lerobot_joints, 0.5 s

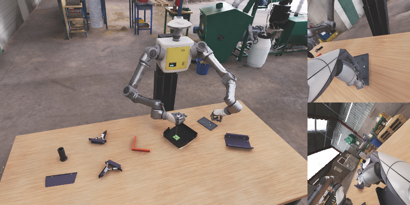R joints 20 39 -23 100 115 -23 23, 660 -126 957, 1 100 4, 100 -1 3, 0, tips 22 61 117, 21 38 77, 6 37 76, -10 33 70. L joints 54 33 -47 70 97 -98 -89, 627 175 814, -6 6 -100, 65 76 0, 2, tips 17 -37 122, 19 -65 124, 7 -46 80, -11 -44 71. Torso joints 731. Base. Camera 1674 -729 1892, -77 26 -58, 29 95 4
{"right_j1.pos": 20.4, "right_j2.pos": 39.3, "right_j3.pos": -22.7, "right_j4.pos": 100.4, "right_j5.pos": 114.7, "right_j6.pos": -23.1, "right_j7.pos": 23.1, "right_grip.pos": 0, "right_thumb_x.pos": 21.9, "right_thumb_y.pos": 61.1, "right_thumb_z.pos": 116.7, "right_index_x.pos": 21.2, "right_index_y.pos": 37.8, "right_index_z.pos": 77.0, "right_middle_x.pos": 5.6, "right_middle_y.pos": 36.8, "right_middle_z.pos": 76.2, "right_ring_x.pos": -9.7, "right_ring_y.pos": 33.2, "right_ring_z.pos": 70.1, "left_j1.pos": 54.4, "left_j2.pos": 32.8, "left_j3.pos": -47.0, "left_j4.pos": 69.6, "left_j5.pos": 96.6, "left_j6.pos": -97.7, "left_j7.pos": -88.5, "left_grip.pos": 2, "left_thumb_x.pos": 17.5, "left_thumb_y.pos": -37.0, "left_thumb_z.pos": 121.9, "left_index_x.pos": 18.6, "left_index_y.pos": -64.9, "left_index_z.pos": 123.6, "left_middle_x.pos": 7.0, "left_middle_y.pos": -46.4, "left_middle_z.pos": 79.6, "left_ring_x.pos": -10.9, "left_ring_y.pos": -43.6, "left_ring_z.pos": 71.3, "t1.pos": 731.0, "forward.pos": 0.0, "left.pos": 0.0, "turn_left.pos": 0.0}

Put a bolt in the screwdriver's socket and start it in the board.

{"right_j1.pos": 20.2, "right_j2.pos": 39.0, "right_j3.pos": -22.6, "right_j4.pos": 100.0, "right_j5.pos": 114.6, "right_j6.pos": -23.5, "right_j7.pos": 22.5, "right_grip.pos": 0, "right_thumb_x.pos": 24.2, "right_thumb_y.pos": 70.8, "right_thumb_z.pos": 111.4, "right_index_x.pos": 21.2, "right_index_y.pos": 48.9, "right_index_z.pos": 60.0, "right_middle_x.pos": 6.6, "right_middle_y.pos": 47.8, "right_middle_z.pos": 61.2, "right_ring_x.pos": -10.7, "right_ring_y.pos": 45.3, "right_ring_z.pos": 56.4, "left_j1.pos": 54.4, "left_j2.pos": 32.8, "left_j3.pos": -47.0, "left_j4.pos": 69.6, "left_j5.pos": 96.6, "left_j6.pos": -97.7, "left_j7.pos": -88.5, "left_grip.pos": 2, "left_thumb_x.pos": 17.9, "left_thumb_y.pos": -36.8, "left_thumb_z.pos": 121.9, "left_index_x.pos": 18.6, "left_index_y.pos": -64.6, "left_index_z.pos": 123.4, "left_middle_x.pos": 7.0, "left_middle_y.pos": -46.5, "left_middle_z.pos": 79.9, "left_ring_x.pos": -10.9, "left_ring_y.pos": -43.7, "left_ring_z.pos": 71.1, "t1.pos": 731.1, "forward.pos": 0.0, "left.pos": 0.1, "turn_left.pos": 0.0}
